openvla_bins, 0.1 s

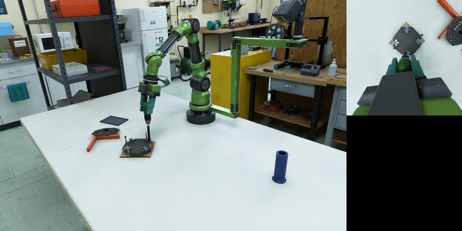R -121 -25 1117, -17 96 24, -72 -28 63, 36. Camera 590, -6 -92 -38

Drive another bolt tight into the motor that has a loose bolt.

128 128 128 128 128 128 0
